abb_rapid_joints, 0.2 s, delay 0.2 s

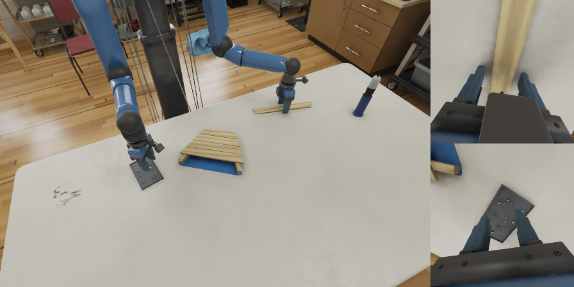R joints 1 1 100 0 -101 125, 439 -220 89, -1 0 -100, 81 -59 -1, 44. L joints 47 0 88 0 -87 -153, 320 473 14, 0 0 -100, -96 27 -1, 62. Torso joints 749. Base. Camera 1055 -150 832, -61 21 -76, 38 92 -6
T_ROB_R: MoveAbsJ [0.9,0.6,99.9,0.2,-100.9,125.4], vmax, fine, tool0;
T_ROB_R: g_MoveTo 44.1;
T_ROB_L: MoveAbsJ [47.1,-0.5,87.8,0.1,-87.2,-152.6], vmax, fine, tool0;
T_ROB_L: g_MoveTo 62.1;
Set_torso [748.7];
Set_base [0.0,0.0,0.0];

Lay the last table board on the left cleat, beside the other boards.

T_ROB_L: MoveAbsJ [47.2,-0.4,87.3,0.1,-86.7,-152.7], vmax, fine, tool0;
T_ROB_L: g_MoveTo 22.0;
Set_base [0.0,-0.1,0.0];
